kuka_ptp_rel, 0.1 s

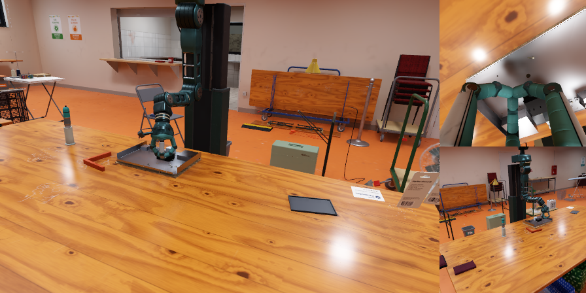R joints -3 -11 107 20 -61 148, 372 50 48, 0 0 -100, -86 -51 -1, 0, tips 0 -8 135, 6 4 135, -8 4 135. Torso joints 753. Base. Camera 1257 692 494, -86 -38 -34, -41 91 5

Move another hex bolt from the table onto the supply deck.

PTP_REL {A1 -0.05, A2 0.04, A3 -0.82, A4 0.12, A5 0.74, A6 -0.25}
GRIP(0.2)
